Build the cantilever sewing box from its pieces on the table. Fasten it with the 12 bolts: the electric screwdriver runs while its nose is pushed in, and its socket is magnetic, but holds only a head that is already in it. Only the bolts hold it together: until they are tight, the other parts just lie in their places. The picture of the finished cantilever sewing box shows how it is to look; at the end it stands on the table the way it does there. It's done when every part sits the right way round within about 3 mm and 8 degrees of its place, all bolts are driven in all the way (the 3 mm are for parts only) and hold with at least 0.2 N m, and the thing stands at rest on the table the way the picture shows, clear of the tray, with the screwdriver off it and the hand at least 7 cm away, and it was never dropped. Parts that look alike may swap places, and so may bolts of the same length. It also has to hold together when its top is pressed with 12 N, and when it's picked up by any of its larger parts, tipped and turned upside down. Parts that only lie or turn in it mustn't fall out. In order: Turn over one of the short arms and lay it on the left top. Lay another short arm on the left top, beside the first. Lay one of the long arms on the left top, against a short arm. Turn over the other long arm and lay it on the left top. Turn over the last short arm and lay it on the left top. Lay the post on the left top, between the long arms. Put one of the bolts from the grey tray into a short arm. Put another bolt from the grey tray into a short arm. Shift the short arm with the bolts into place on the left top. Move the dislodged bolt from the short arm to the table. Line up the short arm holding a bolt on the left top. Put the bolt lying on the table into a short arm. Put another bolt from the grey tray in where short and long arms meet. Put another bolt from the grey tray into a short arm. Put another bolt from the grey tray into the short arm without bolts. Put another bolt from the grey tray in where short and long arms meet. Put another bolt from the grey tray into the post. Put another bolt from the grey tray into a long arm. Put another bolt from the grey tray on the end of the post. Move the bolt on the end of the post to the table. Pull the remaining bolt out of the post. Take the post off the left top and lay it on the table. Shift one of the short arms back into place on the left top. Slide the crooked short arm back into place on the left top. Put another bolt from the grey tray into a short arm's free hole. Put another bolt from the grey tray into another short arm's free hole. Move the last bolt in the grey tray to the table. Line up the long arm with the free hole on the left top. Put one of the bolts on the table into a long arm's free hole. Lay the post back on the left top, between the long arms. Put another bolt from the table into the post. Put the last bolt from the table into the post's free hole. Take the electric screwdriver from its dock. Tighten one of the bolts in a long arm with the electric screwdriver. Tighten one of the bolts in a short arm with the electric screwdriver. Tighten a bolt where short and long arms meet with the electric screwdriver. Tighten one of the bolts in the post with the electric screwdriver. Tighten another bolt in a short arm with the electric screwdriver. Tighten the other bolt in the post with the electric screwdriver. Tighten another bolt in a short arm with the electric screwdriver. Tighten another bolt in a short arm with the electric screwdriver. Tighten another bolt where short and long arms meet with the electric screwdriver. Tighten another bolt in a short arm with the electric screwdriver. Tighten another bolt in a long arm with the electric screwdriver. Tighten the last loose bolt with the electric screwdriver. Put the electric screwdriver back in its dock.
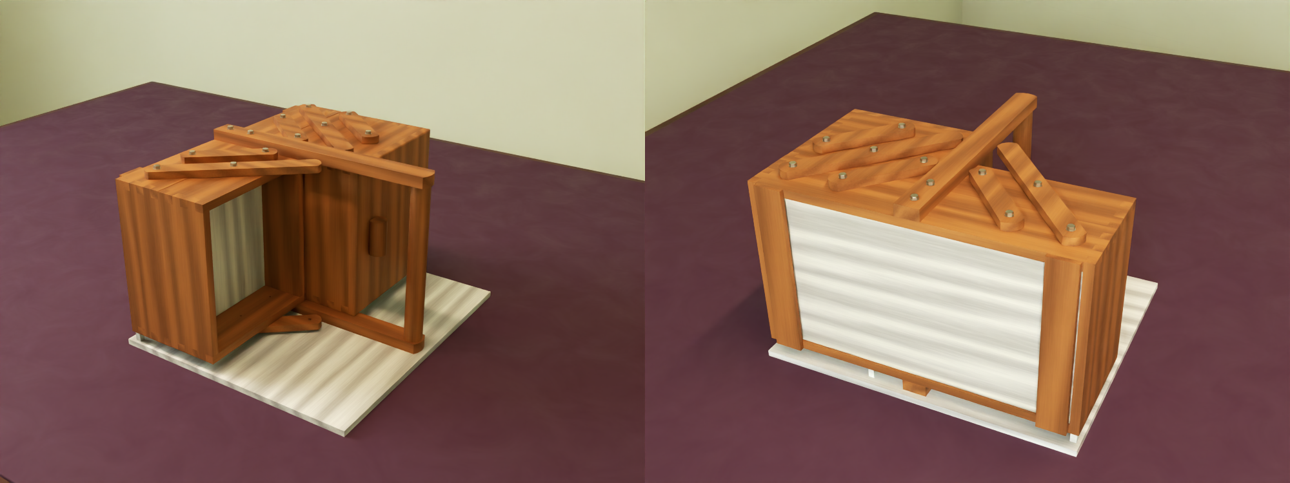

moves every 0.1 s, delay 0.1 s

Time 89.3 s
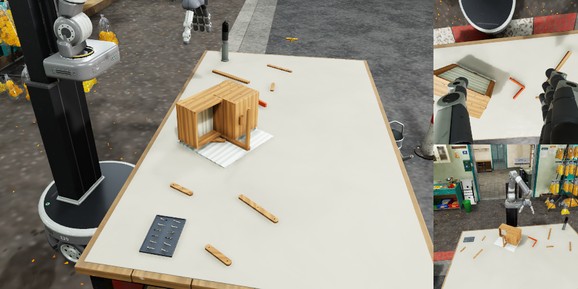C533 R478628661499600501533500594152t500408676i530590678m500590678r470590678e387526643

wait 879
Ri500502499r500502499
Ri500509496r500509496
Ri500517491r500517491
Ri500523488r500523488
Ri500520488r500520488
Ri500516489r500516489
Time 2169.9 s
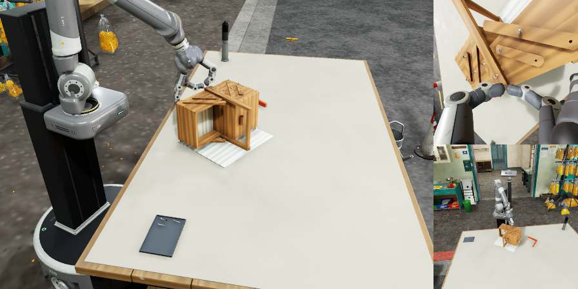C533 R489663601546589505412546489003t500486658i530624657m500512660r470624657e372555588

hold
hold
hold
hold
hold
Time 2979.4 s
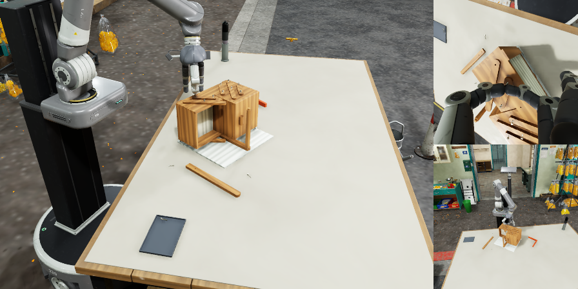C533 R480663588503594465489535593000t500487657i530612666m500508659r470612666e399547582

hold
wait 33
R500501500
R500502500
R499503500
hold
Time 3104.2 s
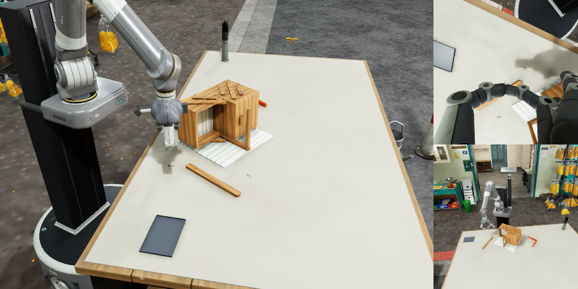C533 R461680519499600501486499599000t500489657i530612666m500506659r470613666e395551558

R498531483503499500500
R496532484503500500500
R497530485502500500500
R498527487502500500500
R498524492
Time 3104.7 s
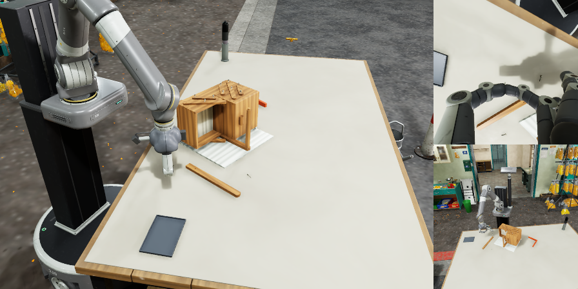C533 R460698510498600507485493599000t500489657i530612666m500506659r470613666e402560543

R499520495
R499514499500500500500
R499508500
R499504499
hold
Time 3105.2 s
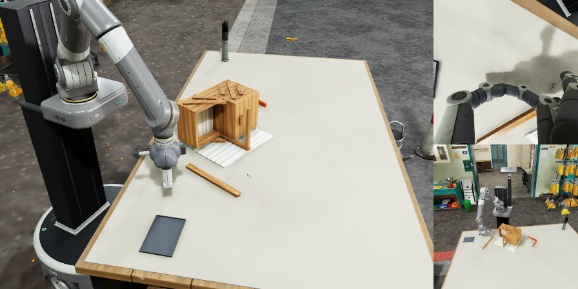C533 R459707507498600509485491599000t500489657i530612666m500506659r470613666e405565536

hold
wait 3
Rm500499500
hold
hold
hold
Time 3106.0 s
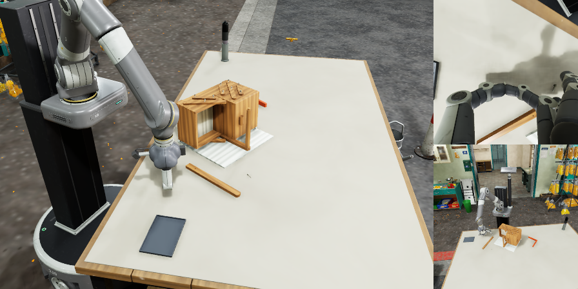C533 R459708507498600509485491599000t500489657i530612666m500506659r470613666e405565536

hold
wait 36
Rm500499499
hold
hold
Rt500501500
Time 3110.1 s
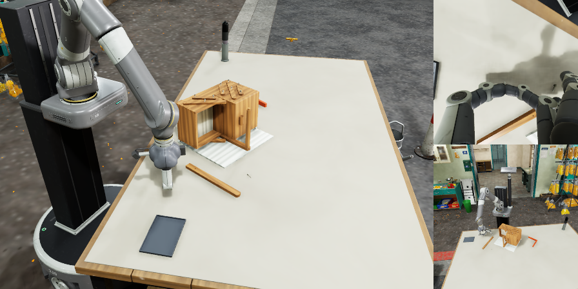C533 R459708507498600509485491599000t500489657i530612666m500506659r470613666e405565536

hold
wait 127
R499501500
R499502500
R500502500
hold
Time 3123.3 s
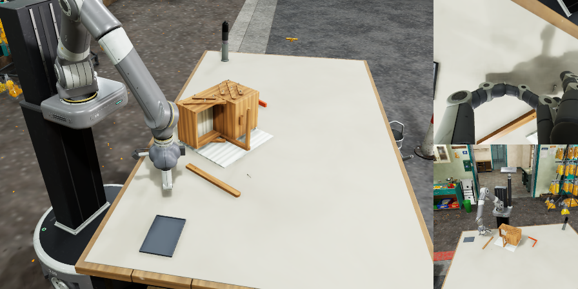C533 R459708507498600509485491599000t500489657i530612666m500506659r470613666e405565536

hold
R500500500
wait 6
Rm500499500
Rt500499500m500501500
Rt500498500m500502500
Rt500496500m500504500
Rt500495500m500505500
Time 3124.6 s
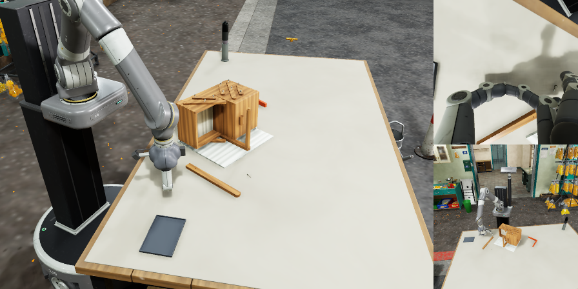C533 R459708507498600509485491599000t500489657i530612666m500507660r470613666e405566536

Rt500490501i500504497m500509500r500504497
Rt500490501i500508494r500508494
Rt500491501i500509494r500509493
Rt500493500i500507495r500507495
Rt500499500i500505496m500502501r500505496
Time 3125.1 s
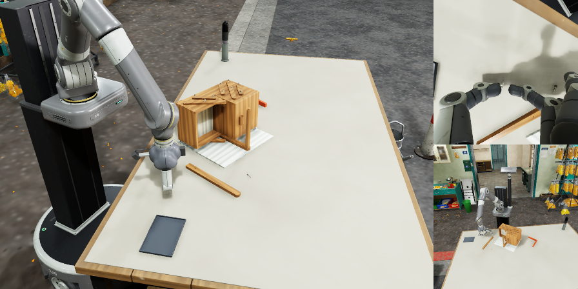C533 R459708507498600509485491599014t500478658i530619661m500516660r470619661e405566536

R501501500t500503500
R503502501i500504496r500502498
R504502501t500504500i500504496
R505501501t500502500
R505502501i500504496
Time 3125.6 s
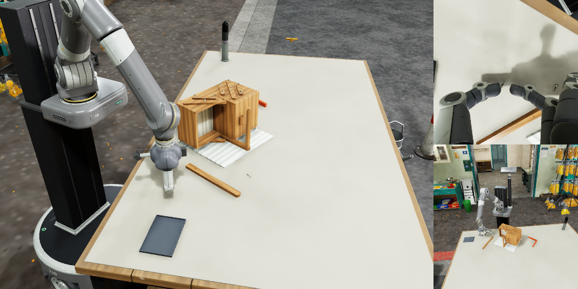C533 R460709507498600509485491599015t500479658i530622660m500518660r470624657e406566536

R504503501i500503497
R504503500
R503501500
hold
R500500500i500503497
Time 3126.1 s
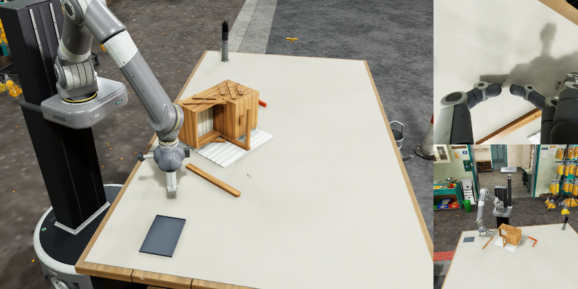C533 R462710507498600509485491599015t500480658i530621660m500518660r470625657e408568535

hold
hold
Ri500503497e490503489
hold
Ri500503497
Ri500503497
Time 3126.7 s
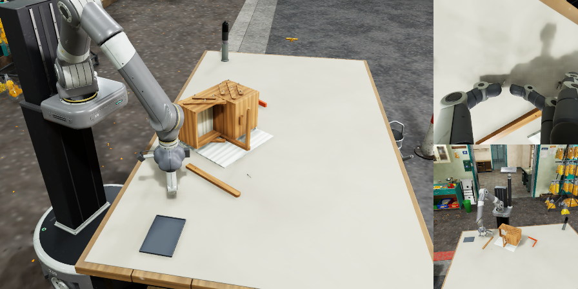C533 R462710507498600509486491599015t500480658i530619662m500518660r470625657e405568532

Ri500506494
hold
hold
hold
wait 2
R500498501
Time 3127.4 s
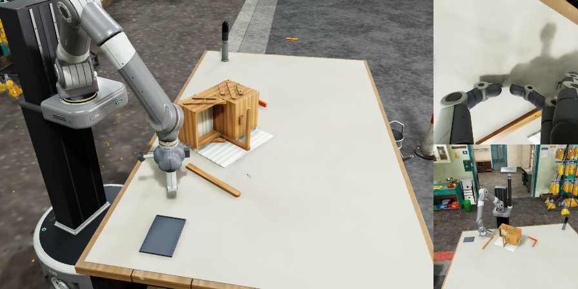C533 R462710507498600509485491599015t500480658i530619662m500518660r470625657e405568532

R500495501
R500491500499500500500
R501488500498500499500t500503500m500496500
R503486500497500499500t500501499i500505496m500497499r500499502
R503486500496500500500t500502499i500503498r500496504
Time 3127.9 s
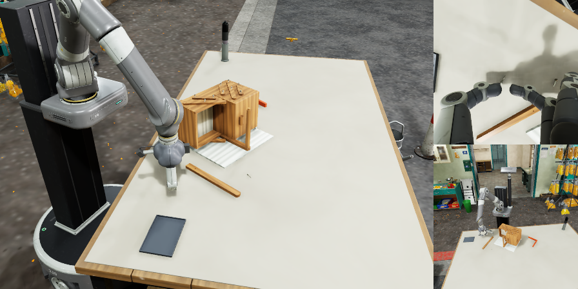C533 R463706508499600506485493599012t500481658i530619662m500516660r470625657e404566535

R503489501496500500500t500502499i500501499m500498498r500494505
R502492501497500499500i500498501m500498499r500493506
R501495500498500500500t500501500i500498502r500494505
R501498500499500500500i500495504r500494504
R501500500t500501500i500494504r500496503
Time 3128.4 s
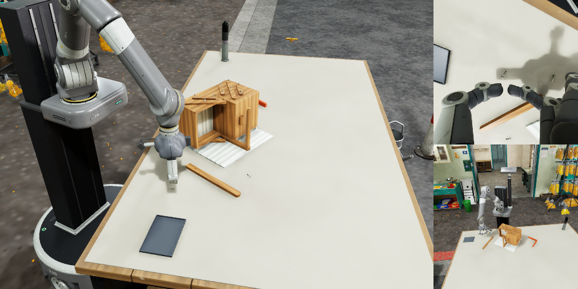C533 R464701508499600501485499599007t500483657i530619662m500513659r470617663e403562540

Ri500497502r500497502
Ri500498501m500499500
Ri500499501
Rt500501500
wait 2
Ri500511491m500501501r500511491
hold
Rm500501501
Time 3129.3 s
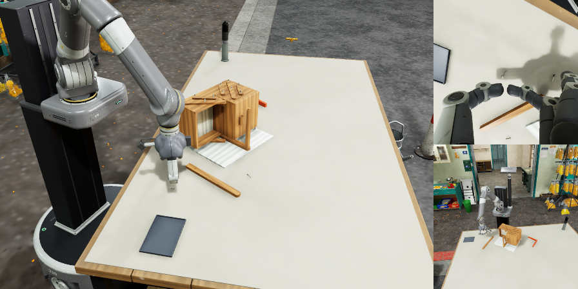C533 R464701508499600501485499599005t500484657i530615665m500512659r470615665e403562540

hold
hold
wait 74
R500498500
R500496500
R500490502
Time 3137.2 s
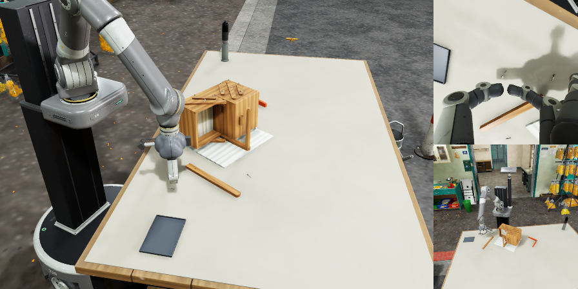C533 R464701508499600501485499599006t500484657i530624657m500513660r470624657e403562540

R501483504t500499500m500502500
R501475509t500495500m500506500
R502468514
R503462518
R503458520501501501500
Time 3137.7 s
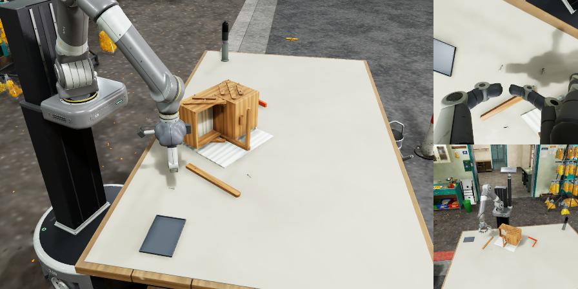C533 R465690511500600500485500599013t500481657i530624657m500517660r470624657e399557547

R503457522
R503458523
R503460525502501501500
R504463528
R504472531502501500500
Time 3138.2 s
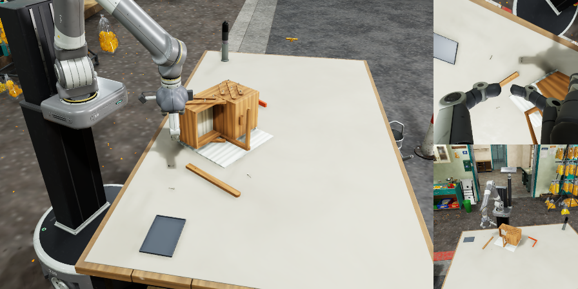C533 R466666524499600501487499599017t500479657i530624657m500519660r470624657e391548563

R503481536
R504490541502502501500
R506496546
R508500549502501501500
R508501550502502500500
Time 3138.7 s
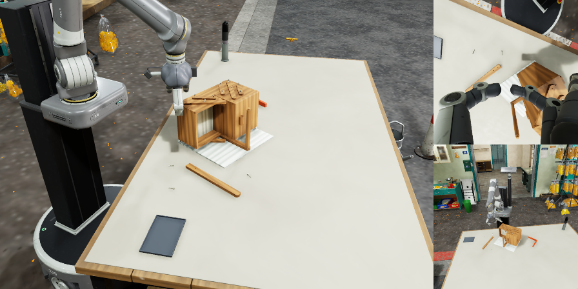C533 R469657545499600504489496599017t500479657i530624657m500519660r470624657e386545574

R507503548502502500500
R507504544502501500500
R506506537502501500500
R504508529
R503508520
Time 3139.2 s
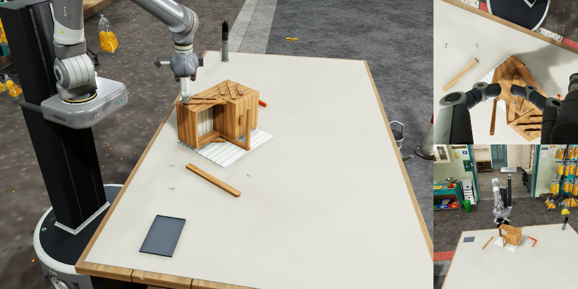C533 R473659571499600506493494600017t500479657i530624657m500519660r470624657e387545579

R502507510501500500500
R501504504
hold
R499500500
hold
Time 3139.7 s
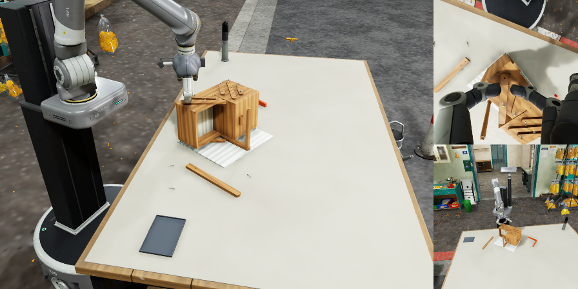C533 R474661577499600507493493599017t500479657i530624657m500519660r470624657e389545578

hold
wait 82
R500501500
R499505500
R499509500
R500508500
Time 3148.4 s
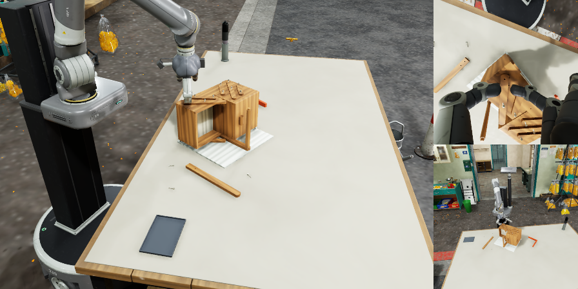C533 R474663577499600507493493599017t500479657i530624657m500519660r470624657e389545578

R500506500
hold
hold
hold
hold
hold
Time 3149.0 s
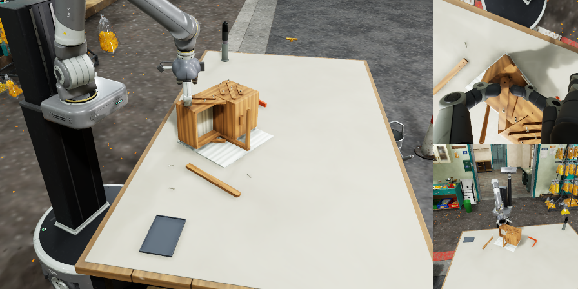C533 R474665577499600507493493599017t500479657i530624657m500519660r470624657e390546577

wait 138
R500501500
R500502500
R500503500
R500503500
R499503500
R499503500
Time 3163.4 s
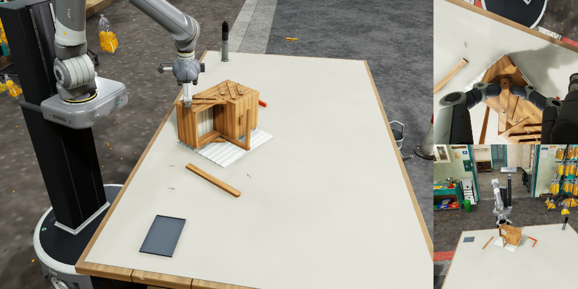C533 R474667577499600507493493599017t500479657i530624657m500519660r470624657e391546576

R500502500
hold
hold
hold
hold
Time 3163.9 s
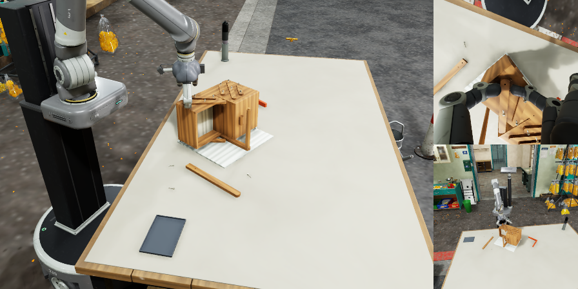C533 R474667577499600507493493599017t500479657i530624657m500519660r470624657e391546576

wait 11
Rt500502500m500499500
Rt500505500m500496500
hold
Rt500501500m500496500
Rt500499500m500500501
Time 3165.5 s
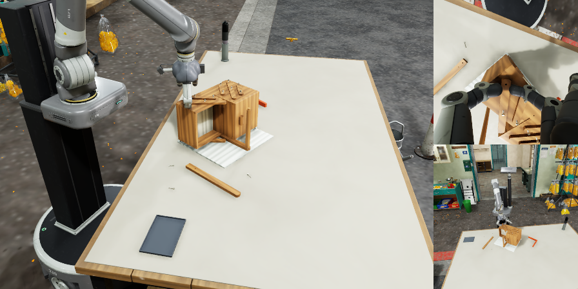C533 R474667576499600507493493599012t500482658i530624657m500516660r470624657e391546576

Rt500501499i500498502m500498499r500498502
R500501500i500493506r500495505
Rm500497498r500493506
Ri500493506r500492506
Ri500494504r500496503
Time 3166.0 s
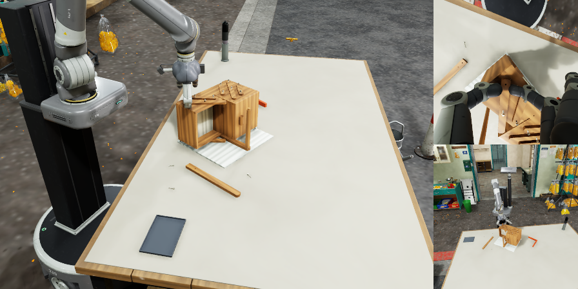C533 R474667577499600507493493599011t500481658i530618662m500516660r470619662e391546576

Rr500495504
Rr500495503
R500500500i500497502
R500499500
R500498500500500501500r500499501
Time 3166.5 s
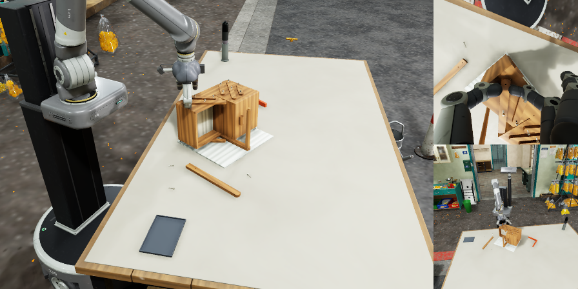C533 R474667577499600507493493599011t500481658i530612666m500515659r470611667e391546576

R500497500500500502500m500498499
R500498500500500502500
R500498500
R500499500500500501500
R500499500
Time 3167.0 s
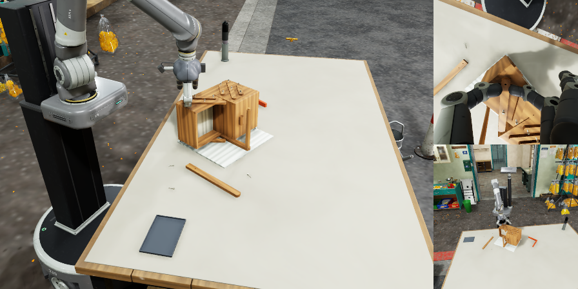C533 R474666577496600507493493599011t500481658i530611668m500515659r470610668e392546575

hold
hold
hold
Re501499507
hold
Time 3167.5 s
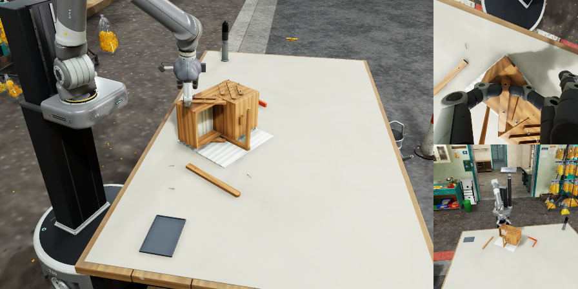C533 R474666576496600507493493599011t500481658i530611668m500515659r470610668e392546575

hold
hold
hold
hold
hold
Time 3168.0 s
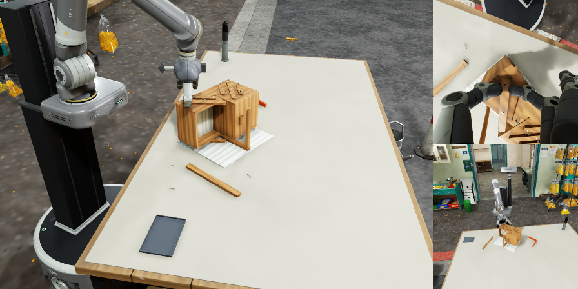C533 R474666577496600507493493599011t500481658i530611668m500515659r470610668e393546577

R500500500
hold
hold
hold
hold
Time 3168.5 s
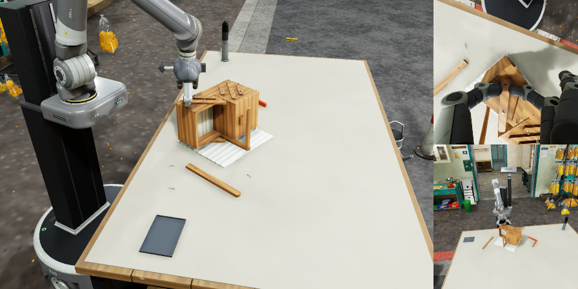C533 R474666577496600507493493599011t500481658i530611668m500515659r470610668e393546577

hold
hold
hold
hold
hold
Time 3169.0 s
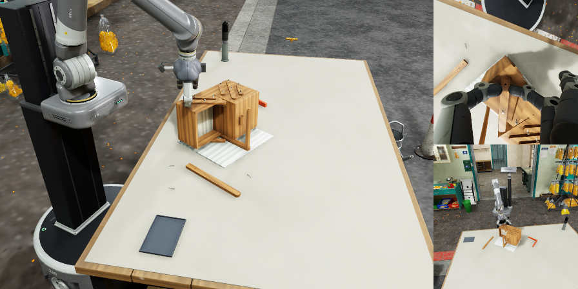C533 R474666577496600507493493599011t500481658i530611668m500515659r470610668e393546577

hold
hold
hold
hold
R500500501500501500500
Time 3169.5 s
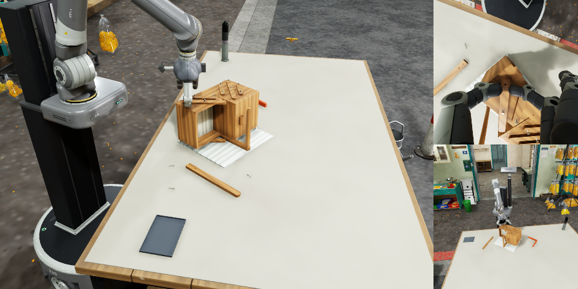C533 R474666577496600507493493599011t500481658i530611668m500515659r470610668e393546577

hold
R500500501500501500500
R500500502500502500500
R500500502500503500500
R499500502500504500500
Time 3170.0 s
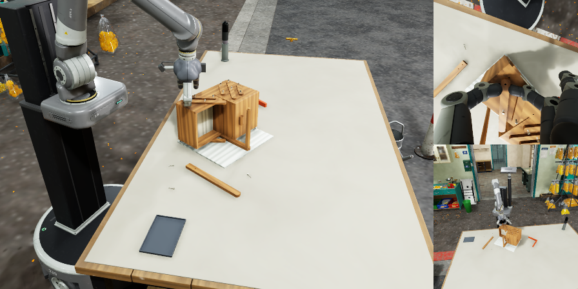C533 R474666577496600507496493600011t500481658i530611668m500515659r470610668e393546577

R499500502500504500500
R500499502500503500500
R500499502500503500500
R500500502500503500500
hold
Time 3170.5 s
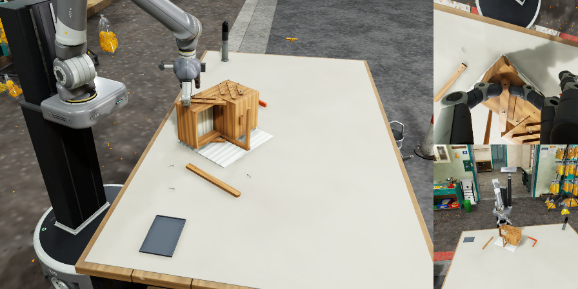C533 R474666579496600507503493600011t500481658i530611668m500515659r470610668e392546578

R500500500500501500500
hold
hold
hold
hold
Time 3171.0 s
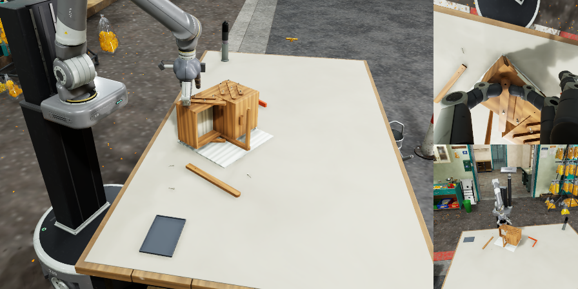C533 R474666579496600507504493600011t500481658i530611668m500515659r470610668e392546578

hold
hold
hold
hold
hold
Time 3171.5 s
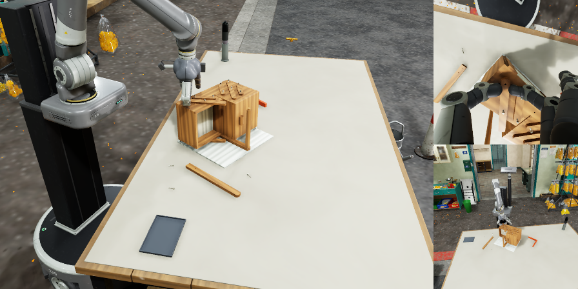C533 R474666579496600507504493600011t500481658i530611668m500515659r470610668e392546578

hold
hold
hold
hold
hold
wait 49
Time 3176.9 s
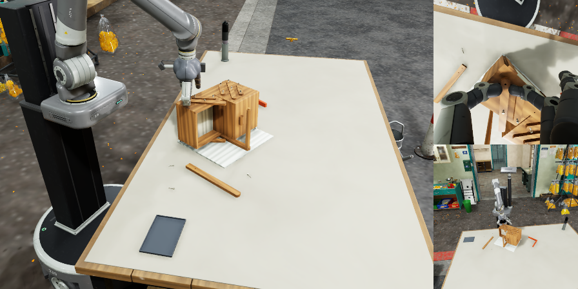C533 R474666579496600507504493600011t500481658i530611668m500515659r470610668e392546578

hold
hold
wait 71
R500502500500500499500
R500502499500500498500
hold
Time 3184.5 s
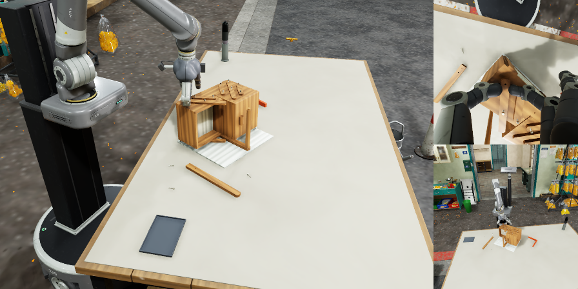C533 R474667579497600507504493600011t500481658i530611668m500515659r470610668e392546578

R499500500500500499500
R499502500500500499500
R499502500500500499500
R500501500500500499500
hold
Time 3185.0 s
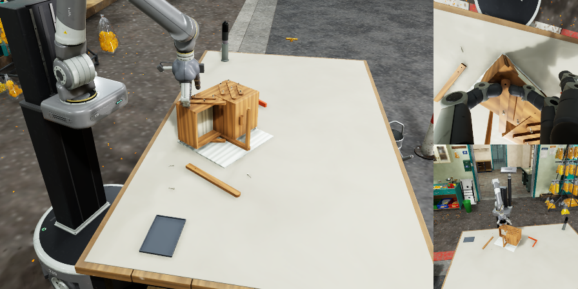C533 R474667579500600507504493600011t500481657i530611668m500515659r470610668e391545579

hold
hold
hold
hold
hold
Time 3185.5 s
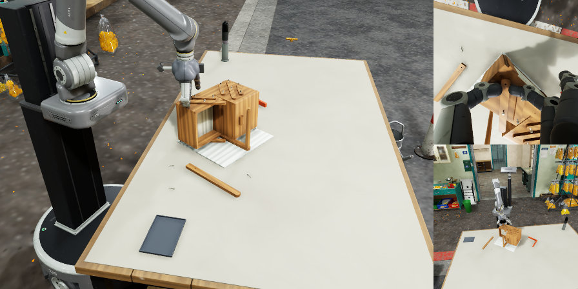C533 R474667579500600507504493600011t500481657i530611668m500515659r470610668e391545579

hold
hold
hold
hold
hold
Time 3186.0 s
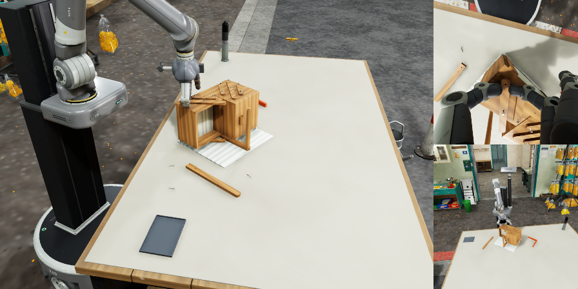C533 R474667579500600507504493600011t500481657i530611668m500515659r470610668e391545579

hold
hold
hold
hold
hold
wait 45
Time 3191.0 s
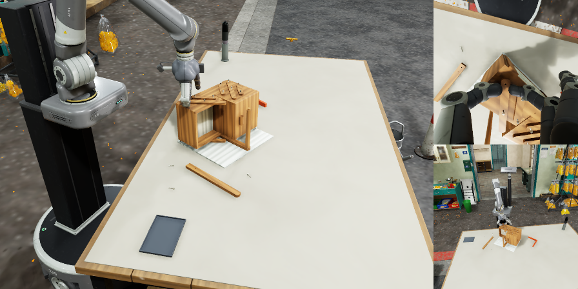C533 R474667579500600507504493600011t500481657i530611668m500515659r470610668e391545579

hold
hold
hold
hold
Rt500501500m500499500
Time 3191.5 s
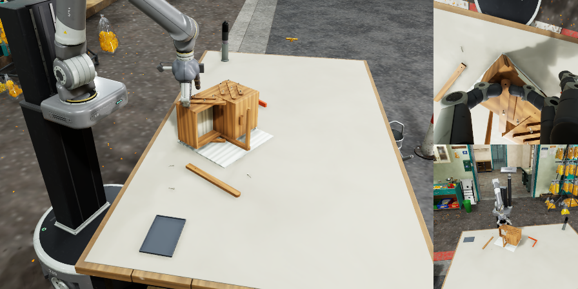C533 R474667579500600507504493600011t500481657i530611668m500515659r470610668e391545579

Rt500501500m500499500
Rt500498500m500502500
Ri500501499r500501499
hold
Ri500507495m500502500r500507495
